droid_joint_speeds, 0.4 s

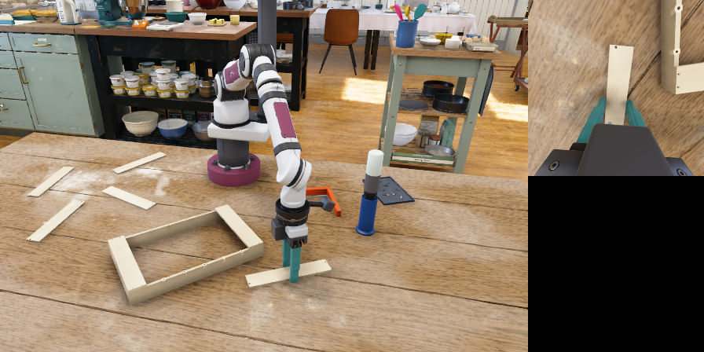R joints -31 59 73 -15 56 76, 428 259 773, -1 0 -100, -87 -49 1, 37. Camera 1113 360 1376, -86 -20 -47, -23 97 0

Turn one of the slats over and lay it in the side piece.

[0.01, -0.07, 0.01, -0.02, 0.07, -0.01, 0.65]
